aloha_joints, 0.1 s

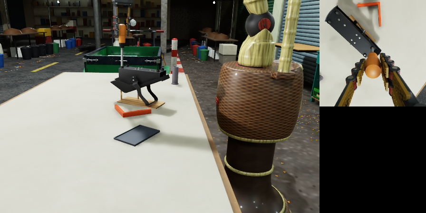R joints -2 18 16 80 -1 62 68, 675 14 346, 6 -2 -100, 91 41 4, 36. Torso joints 215. Base. Camera 456 1288 400, 3 -95 -31, -100 -3 1
[-0.032, 0.313, 0.286, 1.400, -0.023, 1.080, 1.193, 0.27, 0.215, 0.000, 0.000, 0.000]

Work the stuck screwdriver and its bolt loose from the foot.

[-0.036, 0.308, 0.312, 1.436, -0.025, 1.042, 1.200, 0.15, 0.214, 0.000, 0.000, 0.000]
